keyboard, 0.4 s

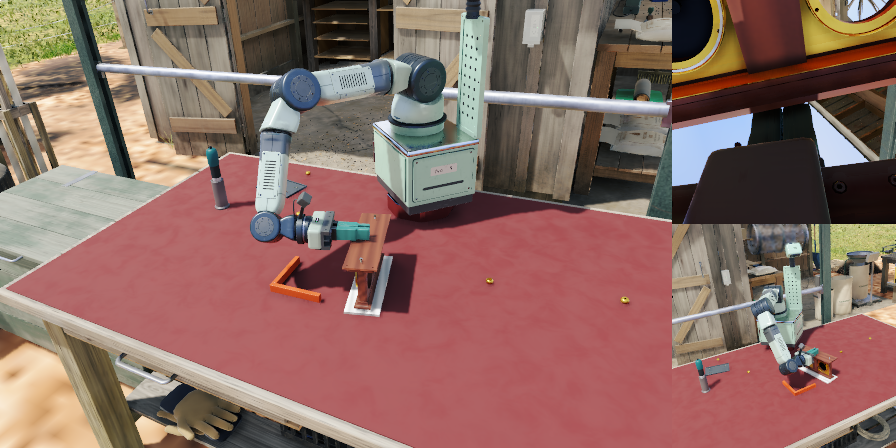R 22 613 1018, 99 4 -12, 12 1 99, 6. Camera 760, -3 50 87, 100 7 0

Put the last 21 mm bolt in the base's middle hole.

> f1 z14
